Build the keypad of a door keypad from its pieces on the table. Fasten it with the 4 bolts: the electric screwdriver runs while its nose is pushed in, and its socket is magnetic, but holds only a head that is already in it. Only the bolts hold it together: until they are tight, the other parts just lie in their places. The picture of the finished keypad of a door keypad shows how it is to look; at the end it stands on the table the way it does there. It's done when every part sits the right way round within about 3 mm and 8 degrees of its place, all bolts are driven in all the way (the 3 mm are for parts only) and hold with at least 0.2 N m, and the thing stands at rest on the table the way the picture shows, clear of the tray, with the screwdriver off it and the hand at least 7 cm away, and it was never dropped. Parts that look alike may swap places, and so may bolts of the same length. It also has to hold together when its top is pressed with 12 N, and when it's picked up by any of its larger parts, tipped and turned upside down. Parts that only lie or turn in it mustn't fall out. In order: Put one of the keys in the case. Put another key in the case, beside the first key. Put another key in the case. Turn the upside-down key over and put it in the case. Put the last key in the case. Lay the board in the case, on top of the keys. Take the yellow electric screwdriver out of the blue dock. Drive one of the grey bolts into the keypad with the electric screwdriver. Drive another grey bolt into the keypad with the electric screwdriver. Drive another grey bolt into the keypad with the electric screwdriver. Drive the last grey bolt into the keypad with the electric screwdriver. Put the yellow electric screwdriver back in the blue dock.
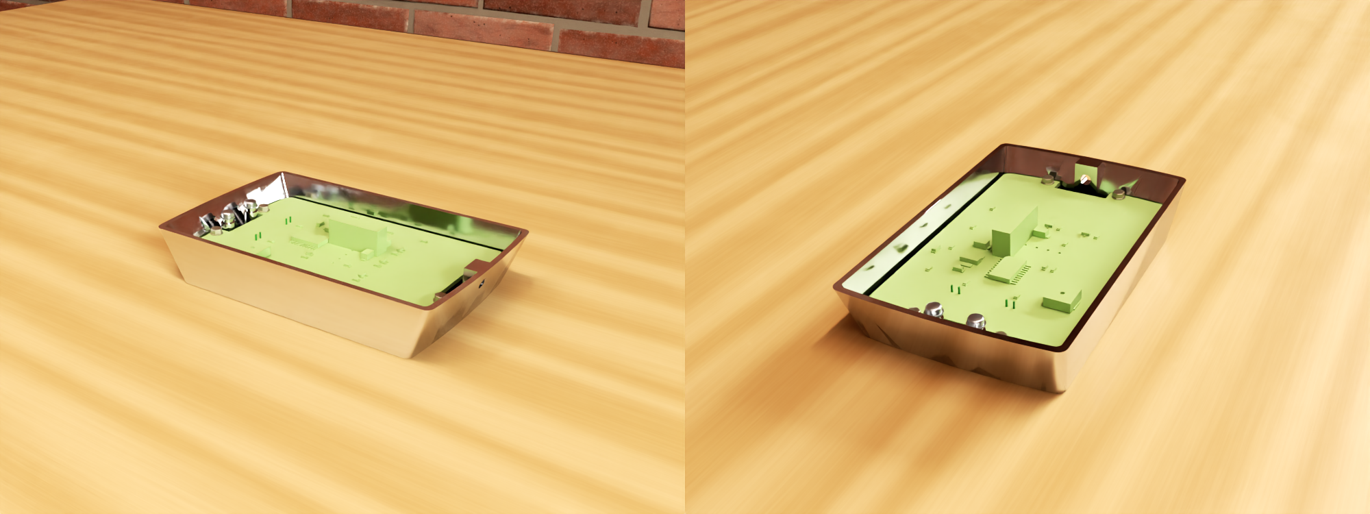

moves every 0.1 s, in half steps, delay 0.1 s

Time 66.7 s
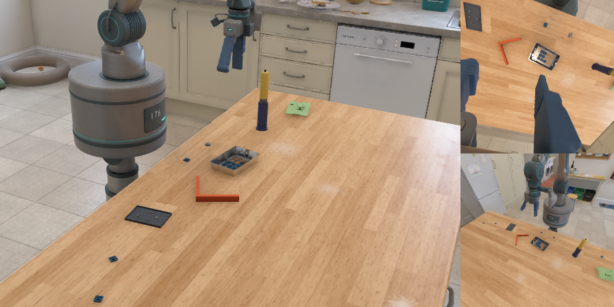C526 R510641680500600500543500590090e440529725

R499498502
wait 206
B500498500
B500492500
B500483500
B500473500
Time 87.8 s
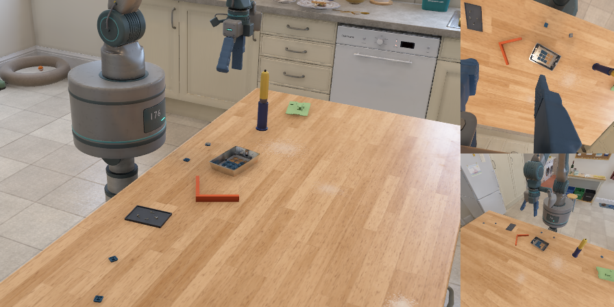C526 R509641679500600500543500590090e440529724

B500464500
B500455500
B500448500
B500441500
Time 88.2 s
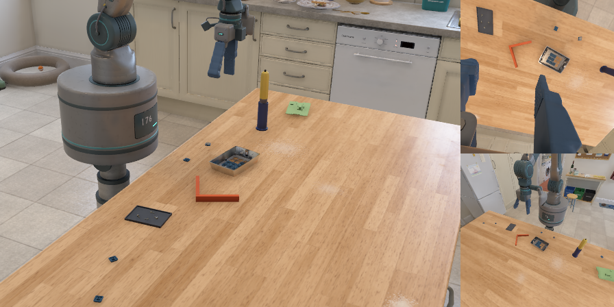C526 R502641665500600500543500590090e434529711

B500435499
B500431499
B500429500
B500427500
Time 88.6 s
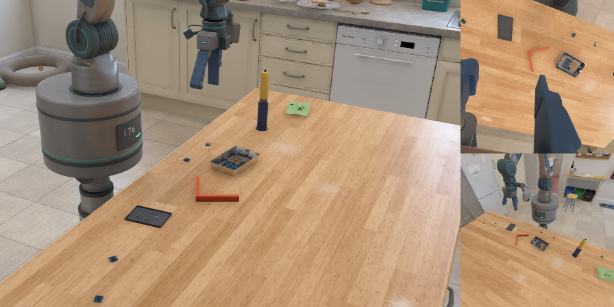C526 R490641640500600500543500590090e423529687

B500427500
B500428499
B500431499
B500436500
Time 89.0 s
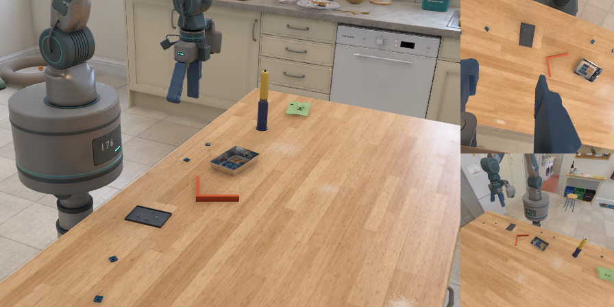C526 R477641612500600500543500590090e410529660

B500442500
B500448500
B500455500
B500464500
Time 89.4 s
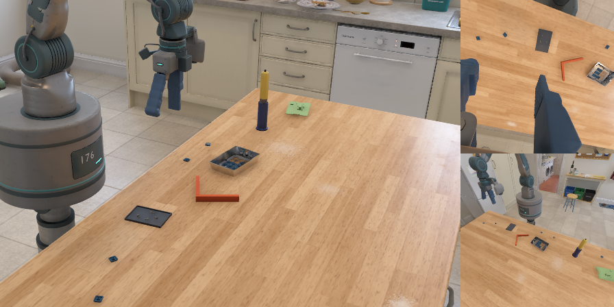C526 R467641591500600500543500590090e399529638

B500473500
B500483500
hold
hold
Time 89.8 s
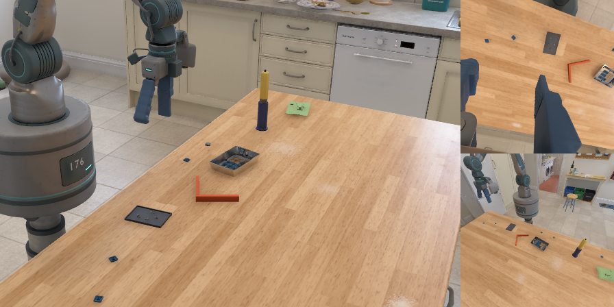C526 R463641582500600500543500590090e394529627

hold
hold
hold
hold
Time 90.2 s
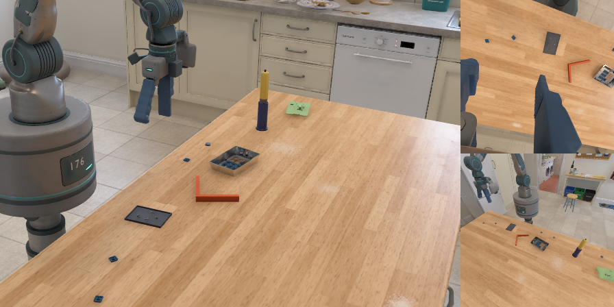C526 R463641583500600500543500590090e394529627

hold
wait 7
R497498501500500500495
R494502491
R485506479501500498482
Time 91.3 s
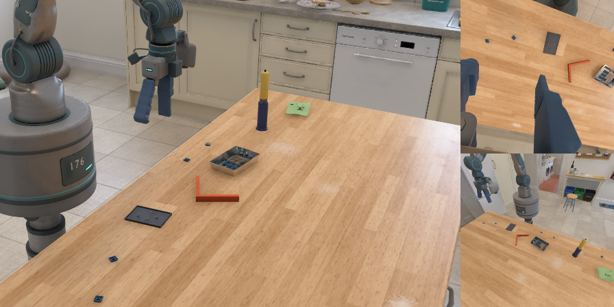C526 R463641582500600500543500590090e394529627

R474514455504500498500
R461520433506500499486
R456526416507500497500
R453530409505500496486
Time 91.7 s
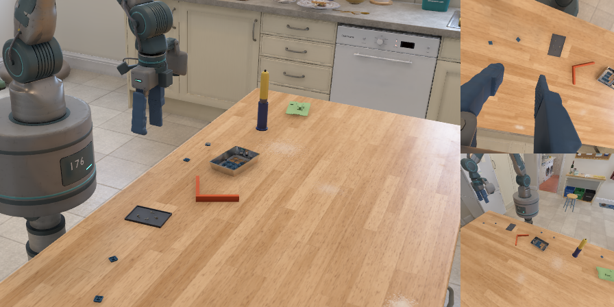C526 R457645572501600504543496590058e394530622

R452530407505500496500
R453528409505500496500
R451528408504500498500
R450530410504500498500
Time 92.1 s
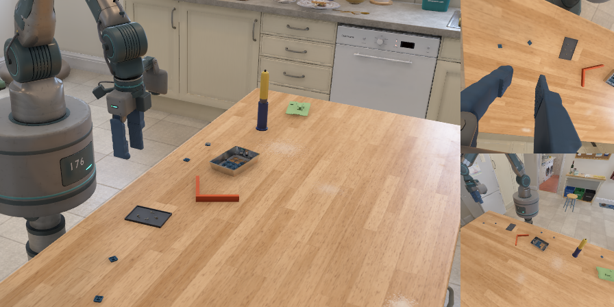C526 R448651552504600509542490590045e395534610

R451532413506500499500
R452534414506500499500
R456532416504500498500
R457530421504500498500
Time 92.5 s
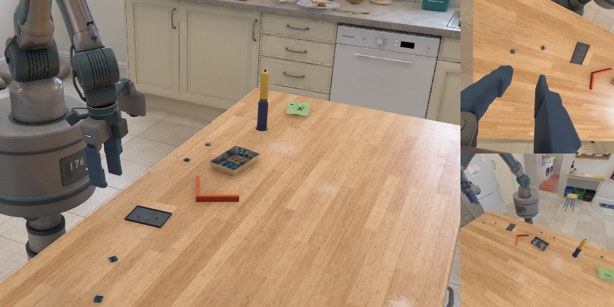C526 R439658533506599514542485589045e395541595

R464522437502500497500
R474514458
R487504480
hold
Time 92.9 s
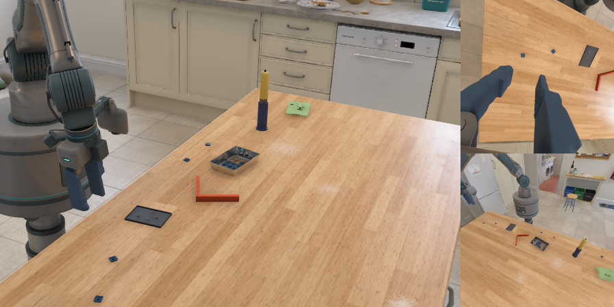C526 R432663521508598516542482589045e394548584

R498498503500502500500
R500498504
R499498502500500500500
hold
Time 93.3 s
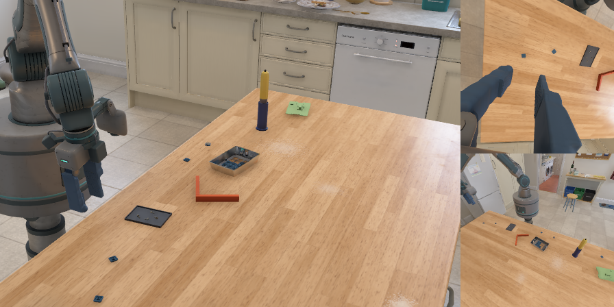C526 R432663520508598516542482589045e393549584

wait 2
R500500504
R500506504
R500518504e502526497
R499530502e501540498
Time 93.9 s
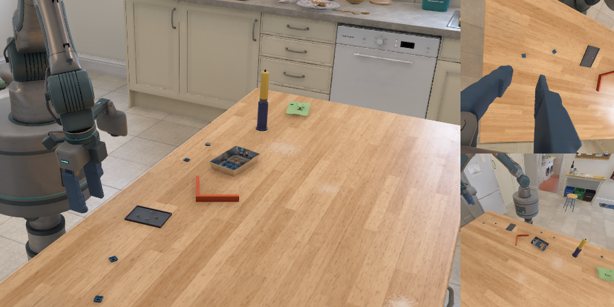C526 R432664521508598516542482589045e394549583

R499540502e501552498
R499544502e501554498
R498552503e501560498
R498560503e501568498
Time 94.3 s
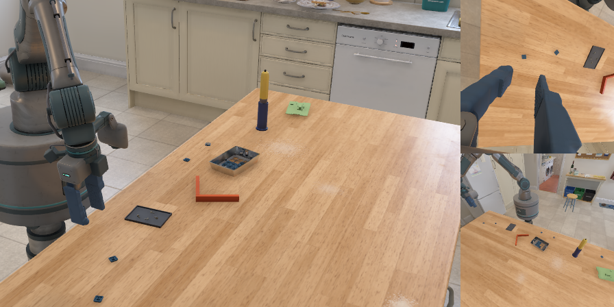C526 R432672520508598516542482589045e394558583

R499568502e500578500
R501572503e501588503
R500574504e497596508
R500574504e494602513
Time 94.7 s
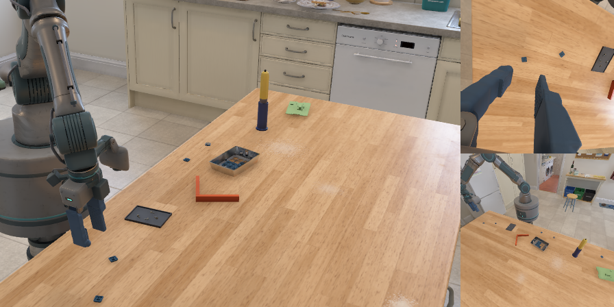C526 R432687520507598516542482589045e394569582

R498574503e494608517
R498570503e491614522
R499566502e488616528
R499560502e487616532
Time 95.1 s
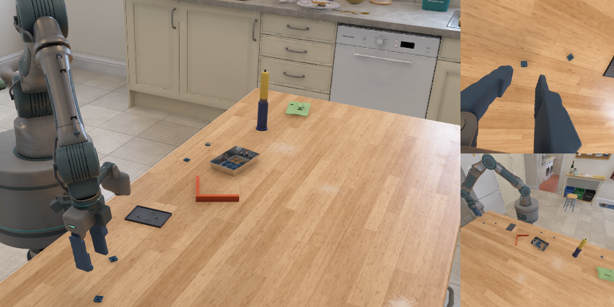C526 R432703521507598517542482589045e395582579

R498554503e485616535
R498546503e484610537
R498538503e483604539
R501528503e485594540
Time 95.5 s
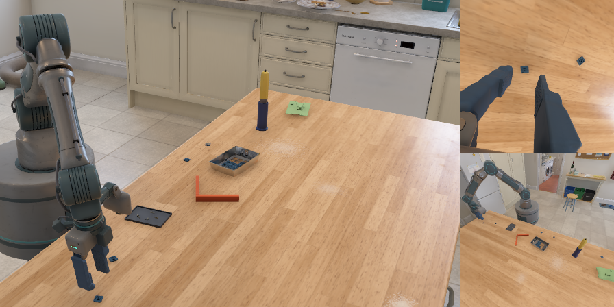C526 R432715520507598517542482589045e396593578

R500516504e484582537
R501506503e486566534
R499498502e488552528
Re492540521
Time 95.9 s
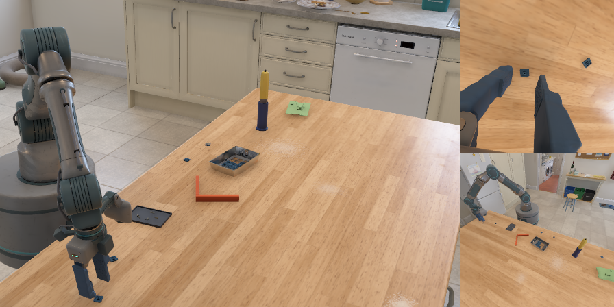C526 R432720520507598516542482589045e395601581

Re494528513
hold
hold
hold
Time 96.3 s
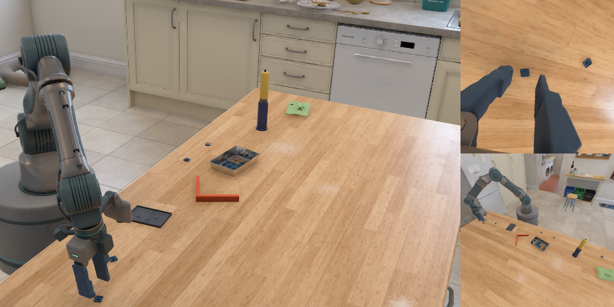C526 R432719521508598516542482589045e393605584

hold
hold
hold
hold
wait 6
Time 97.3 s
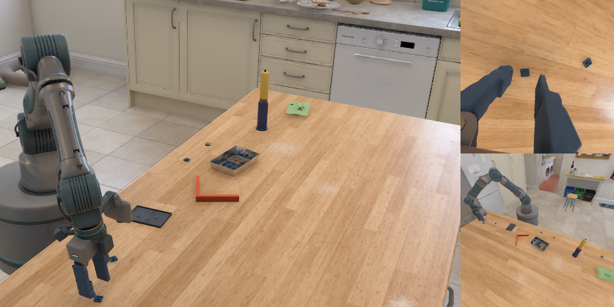C526 R432720520508598516542482589045e394605583

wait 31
R499498502500500500492
R500502500499492497500
R502508497501480491477
R504516493500468486500
R506526490498458480500
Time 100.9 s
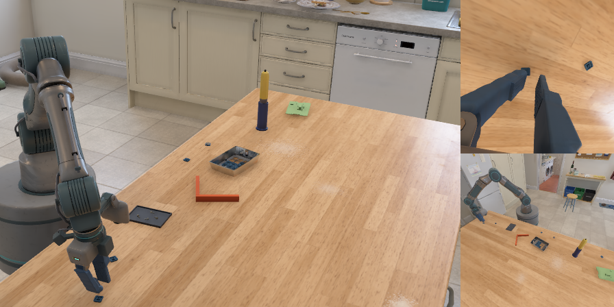C526 R433721520510598517533480592021e394606582

R505526492499462483500
R502520497500478488500
R502512501500492496500
R499508502498498499500
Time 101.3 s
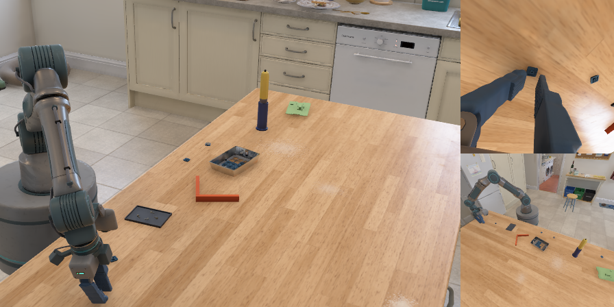C526 R434726518516597520510478597022e393610578

R499508502
R499506502
R499504502
hold
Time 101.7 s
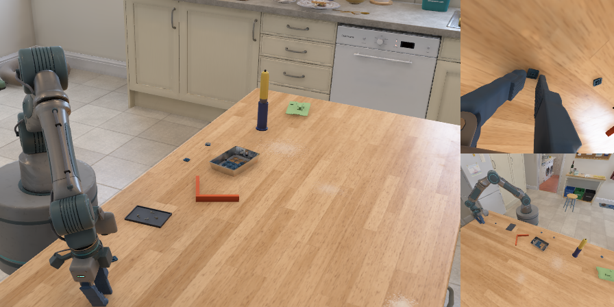C526 R434728518516597520509479597022e393611577

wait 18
R499498502
R499500502
hold
R501500503
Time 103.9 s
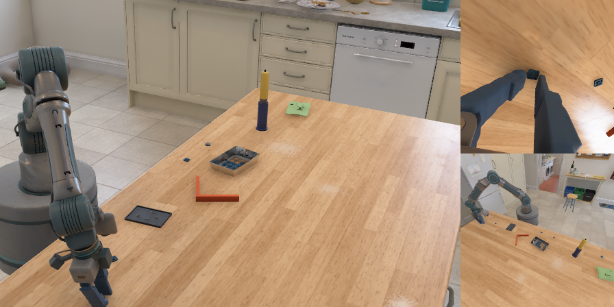C526 R434729518516597520510479597022e394611577

R501500503
hold
R499498502
R499498502
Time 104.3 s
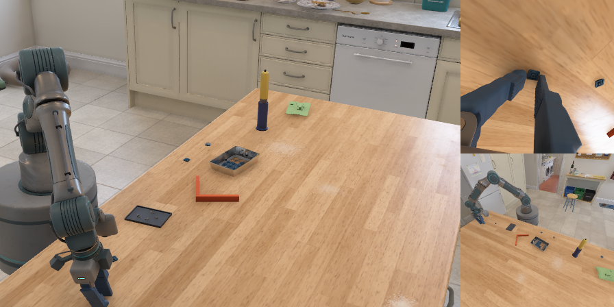C526 R434729518516597520510479597022e394611577

R499500502
hold
R499498502
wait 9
R499496502
R499494502
R498494499501500498500
hold
R498500499
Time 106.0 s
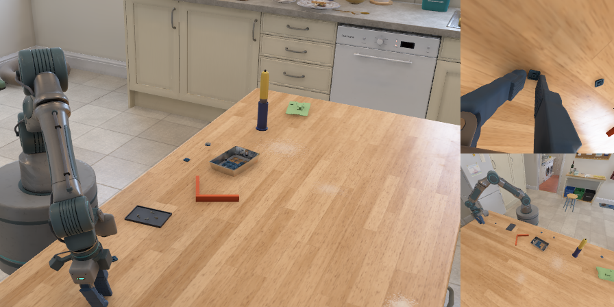C526 R434729517516597520509478597022e394611577

hold
R499502502
hold
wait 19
R499500502504498500500
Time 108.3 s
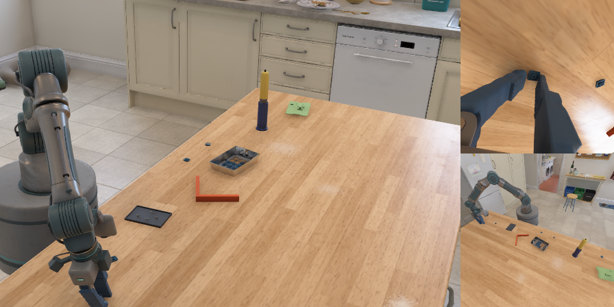C526 R434729517516597520509478597021e393612576

R498500503510498499494
R500502504511498497495
R500502504
hold
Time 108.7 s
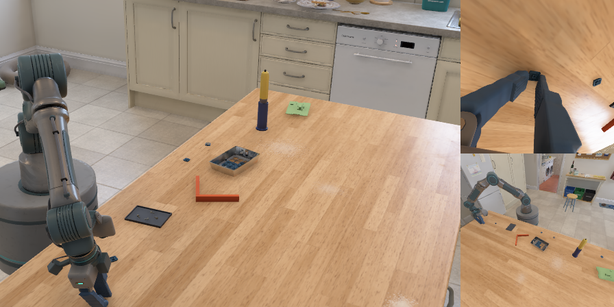C526 R433729517517595526508473596017e394614574

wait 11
R501500503
R501496503
R501492503
R500484504
R498478503
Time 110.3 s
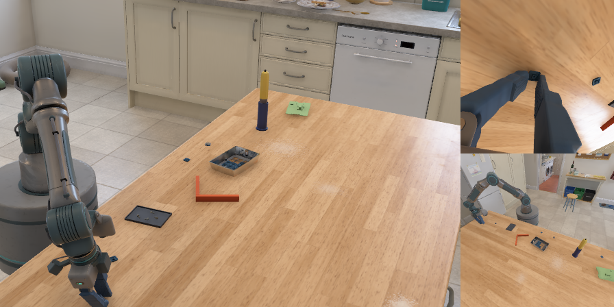C526 R434729517517595526508472596017e394614574

R497474501
R501468503
R504456512
R514452527499502502500
